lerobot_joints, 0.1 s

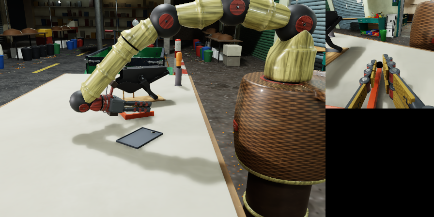R joints -3 77 14 48 -34 112 -23, 563 -114 51, -79 -57 -23, -59 81 0, 15. Torso joints 222. Base. Camera 461 969 400, 2 -95 -31, -100 -3 1
{"j1.pos": -3.2, "j2.pos": 76.8, "j3.pos": 13.7, "j4.pos": 47.8, "j5.pos": -34.2, "j6.pos": 111.6, "j7.pos": -22.6, "grip.pos": 11, "t1.pos": 222.2, "forward.pos": 0.0, "left.pos": 0.0, "turn_left.pos": 0.0}

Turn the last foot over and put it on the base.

{"j1.pos": -3.0, "j2.pos": 77.4, "j3.pos": 13.5, "j4.pos": 47.3, "j5.pos": -34.4, "j6.pos": 111.6, "j7.pos": -22.8, "grip.pos": 6, "t1.pos": 222.2, "forward.pos": 0.0, "left.pos": 0.1, "turn_left.pos": 0.0}
